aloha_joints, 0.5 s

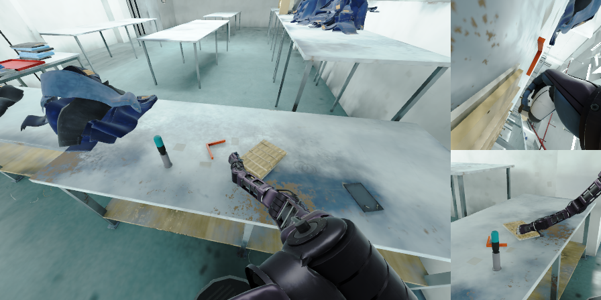R joints 20 32 -25 59 -42 -32 14, 565 -447 42, 27 -88 -39, 94 32 -7, 0, tips 15 32 90, 16 43 92, 5 36 60, -8 34 54, -18 33 48. Torso joints 728. Base. Head -34 44. Camera 119 -48 692, 59 -40 -70, -56 -83 0
[0.350, 0.560, -0.429, 1.028, -0.734, -0.566, 0.246, 0.00, 0.015, 0.032, 0.090, 0.016, 0.043, 0.092, 0.005, 0.036, 0.060, -0.008, 0.034, 0.054, -0.018, 0.033, 0.048, 0.728, 0.000, 0.000, 0.000, -0.594, 0.776]

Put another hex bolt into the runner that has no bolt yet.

[0.356, 0.542, -0.424, 0.988, -0.789, -0.548, 0.286, 0.00, 0.015, 0.033, 0.090, 0.016, 0.042, 0.091, 0.005, 0.036, 0.060, -0.008, 0.034, 0.054, -0.018, 0.033, 0.048, 0.728, 0.000, 0.000, 0.000, -0.594, 0.776]
